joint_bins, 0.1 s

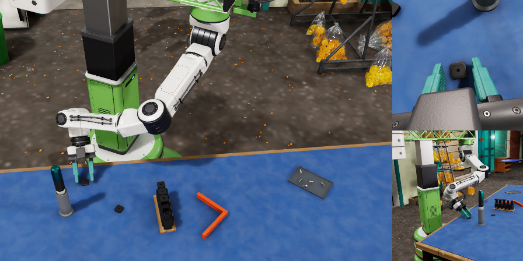R joints 94 71 99 80 -35 -100 -120, 42 -475 20, 37 -58 -73, -84 -54 0, 44. Torso joints 388. Base. Camera 751 -1339 1275, -23 69 -68, 93 36 5

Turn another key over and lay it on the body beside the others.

128 128 128 127 128 128 128 48 128 128 128 128
